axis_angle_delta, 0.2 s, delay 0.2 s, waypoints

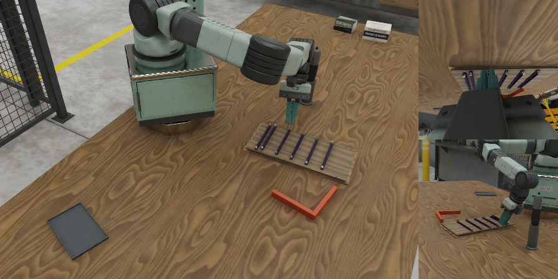R 158 360 45, 38 -18 -91, 44 90 0, 6. Camera 1068 -147 809, -74 19 -65, 24 97 1

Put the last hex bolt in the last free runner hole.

position: -0.1 0.1 -0.1; rotation: 0.16 0.91 0.38 0.1; gripper: 0.0
